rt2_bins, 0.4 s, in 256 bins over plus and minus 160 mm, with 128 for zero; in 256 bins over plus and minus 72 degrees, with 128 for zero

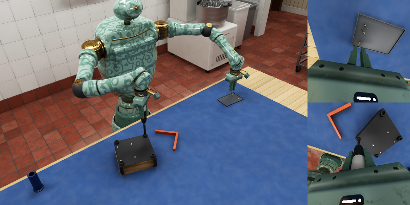R 511 -206 225, 0 0 -100, 58 -81 0, 30. L 479 527 48, 0 0 -100, -7 -100 0, 12. Base. Camera 1365 -722 1008, -67 46 -59, 59 81 -5

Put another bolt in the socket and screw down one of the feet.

0 128 129 126 128 128 128 255 128 128 128 128 128 128 228 128 128 128
